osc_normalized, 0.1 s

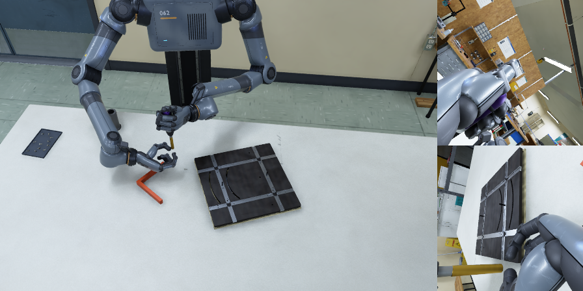R 488 -63 91, -58 81 6, 65 51 -56, 3, tips 17 32 108, 25 60 109, 6 44 74, -13 40 66. L 481 -118 274, -5 -97 23, -99 2 -14, 0, tips 68 -95 79, 25 -47 84, 6 -39 76, -13 -40 74. Base. Camera 1411 43 1087, -69 5 -73, 7 100 0

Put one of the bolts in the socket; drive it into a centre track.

[0.000, 0.000, 0.000, 0.000, 0.000, 0.000, 0.93, 0.000, 0.000, 0.000, 0.000, 0.000, 0.000, 0.000, 0.000, 0.000, 0.000, 0.000, 0.000, 0.001, 0.003, 0.018, 0.000, 0.000, 0.000, 1.00, 0.000, 0.000, 0.000, 0.000, 0.000, 0.000, 0.000, 0.000, 0.000, 0.000, 0.000, 0.000, 0.000, 0.000, 0.000]
